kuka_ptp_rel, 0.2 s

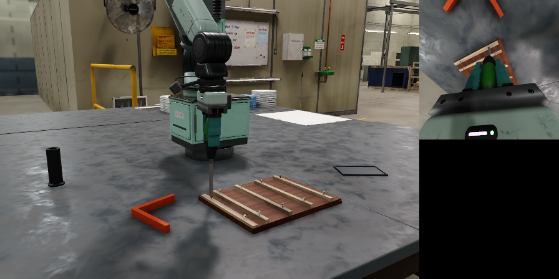R joints 53 46 38 103 -39 45 -73, 439 -244 178, -1 0 -100, -98 21 1, 29. Camera 1164 -663 371, -85 48 -22, 50 87 0

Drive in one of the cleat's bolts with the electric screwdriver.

PTP_REL {A1 -0.26, A2 0.27, A3 -0.22, A4 0.00, A5 -0.20, A6 -0.28, A7 0.25}
GRIP(0.3)
